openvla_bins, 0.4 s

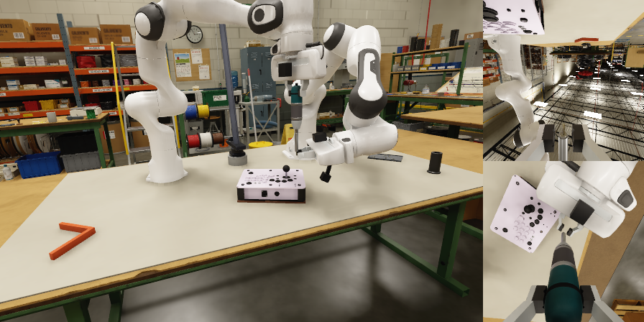R 161 -201 786, 5 96 28, 48 23 -85, 34. L 185 -23 838, -98 18 9, -4 29 -96, 17. Camera 1172, -5 -96 -29

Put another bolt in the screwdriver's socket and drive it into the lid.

119 136 138 128 128 128 0 168 123 142 102 139 122 64
